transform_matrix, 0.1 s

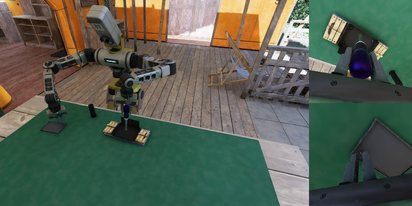R 486 -251 42, 0 1 -100, 80 -60 0, 10. L 461 275 260, 1 -10 -99, 30 -95 10, 35. Base. Camera 1111 638 852, -78 -23 -59, -30 95 2
right matrix: 0.597 0.802 0.001 0.486 0.802 -0.597 0.006 -0.251 0.005 -0.002 -1.000 0.042; gripper: 0.010
left matrix: 0.953 0.302 0.011 0.461 0.301 -0.948 -0.105 0.275 -0.021 0.103 -0.994 0.260; gripper: 0.035
base: 0.000 0.000 0.000

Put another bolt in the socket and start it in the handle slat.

right matrix: 0.601 0.799 0.004 0.486 0.799 -0.601 0.003 -0.252 0.005 0.002 -1.000 0.027
left matrix: 0.953 0.301 0.005 0.459 0.301 -0.953 -0.042 0.324 -0.008 0.042 -0.999 0.246; gripper: 0.000
